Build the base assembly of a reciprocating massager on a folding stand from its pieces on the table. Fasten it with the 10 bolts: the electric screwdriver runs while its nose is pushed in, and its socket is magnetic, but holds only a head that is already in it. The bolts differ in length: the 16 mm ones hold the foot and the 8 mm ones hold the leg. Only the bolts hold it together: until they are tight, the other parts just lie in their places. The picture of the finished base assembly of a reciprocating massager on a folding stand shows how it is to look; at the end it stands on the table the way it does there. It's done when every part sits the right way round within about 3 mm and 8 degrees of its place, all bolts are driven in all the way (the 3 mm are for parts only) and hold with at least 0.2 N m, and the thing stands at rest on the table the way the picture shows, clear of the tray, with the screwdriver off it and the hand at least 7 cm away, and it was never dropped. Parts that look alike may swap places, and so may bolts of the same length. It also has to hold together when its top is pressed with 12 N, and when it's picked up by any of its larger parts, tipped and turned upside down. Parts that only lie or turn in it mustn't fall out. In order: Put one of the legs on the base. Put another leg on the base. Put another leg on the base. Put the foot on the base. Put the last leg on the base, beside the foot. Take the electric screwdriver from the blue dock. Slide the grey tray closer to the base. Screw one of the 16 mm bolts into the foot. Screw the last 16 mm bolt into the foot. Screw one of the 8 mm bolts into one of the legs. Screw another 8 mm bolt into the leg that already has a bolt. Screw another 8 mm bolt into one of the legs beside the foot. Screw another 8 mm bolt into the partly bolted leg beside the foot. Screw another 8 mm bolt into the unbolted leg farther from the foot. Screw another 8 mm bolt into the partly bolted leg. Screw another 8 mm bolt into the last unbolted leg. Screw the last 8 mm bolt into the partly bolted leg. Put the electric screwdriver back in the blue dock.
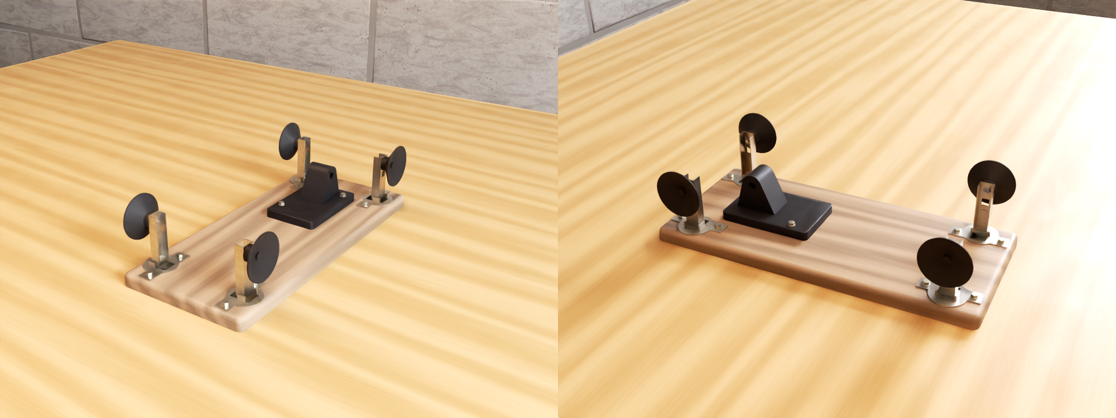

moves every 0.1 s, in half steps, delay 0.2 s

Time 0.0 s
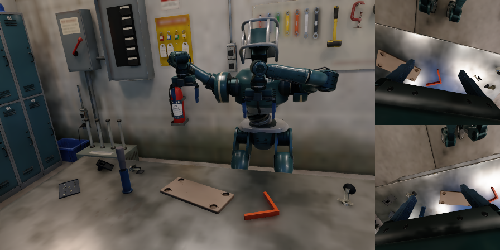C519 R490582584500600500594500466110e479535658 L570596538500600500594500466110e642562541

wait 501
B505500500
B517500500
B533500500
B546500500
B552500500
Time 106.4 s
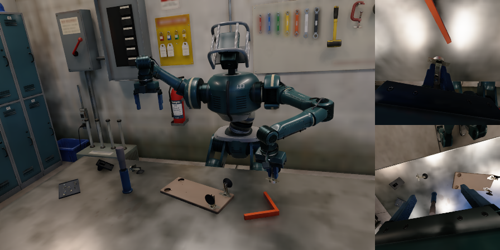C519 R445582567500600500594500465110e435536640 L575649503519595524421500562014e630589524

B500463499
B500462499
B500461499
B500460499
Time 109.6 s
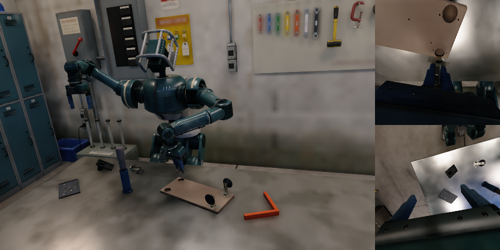C519 R349582603500600500593500464110e340536677 L478649538519595524422500562014e534589559

hold
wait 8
L500502500
L500512500
L497526500500498500500
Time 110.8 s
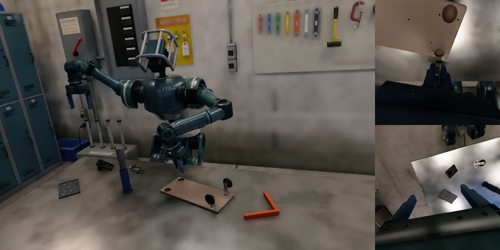C519 R349582603500600500593500464110e340536677 L478649538519595524422500562014e534589559

L500532500
L501532502500498500500
L501520502
L500506500
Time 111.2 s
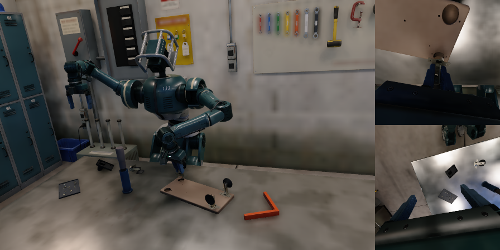C519 R349582603500600500593500464110e340536677 L478655538519595525421500562014e533591559

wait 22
L500502500500498500500
L500506500500496497500
L501510502500494497500
L501510502
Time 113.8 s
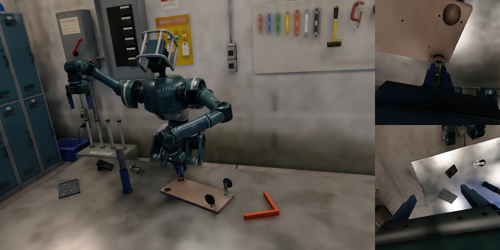C519 R349582603500600500593500464110e340536677 L478657538518595525421500561014e533592559

L501508502
L500506500
L500504500
L501504502
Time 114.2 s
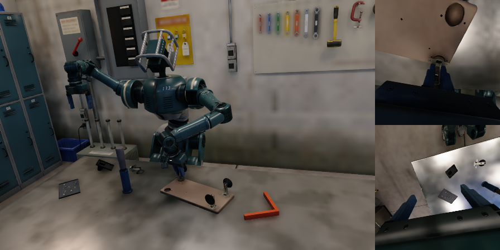C519 R349582603500600500593500464110e340536677 L478659538519595525419500559014e533593559

L500504503
L503502503502500499500
L503502503503500497500
L501504502505500496500
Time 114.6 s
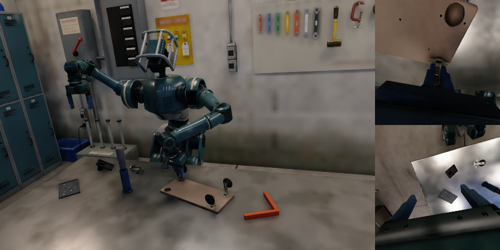C519 R349582603500600500593500464110e340536677 L478660538519595525419501559014e533593559

L500504500508500493500
L497506497509500492500
L497508497508500493500
L497508497505500496500
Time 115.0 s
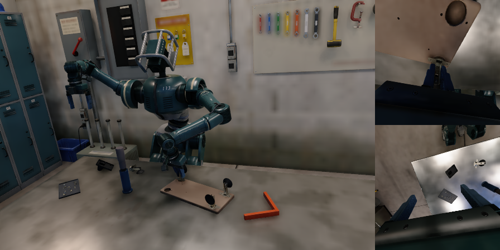C519 R349582603500600500593500464110e340536677 L478660538521593528419501559014e531594558

L499506496503500497500
L499510498
hold
L500500500
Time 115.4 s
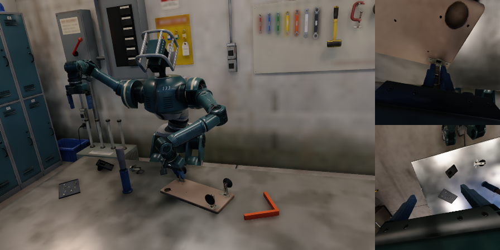C519 R349582604500600500593500464110e340536677 L478661538526591534419501559014e526595557

hold
hold
hold
hold
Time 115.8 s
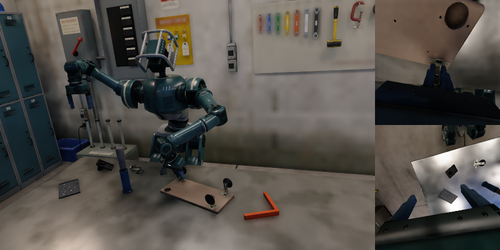C519 R349582603500600500593500464110e340536677 L478661538525591533419501559014e527595557

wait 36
R497500503499502498500 L499500498
R493500504497506497500
R487500506495512497500
R481502509492518494500e494512527
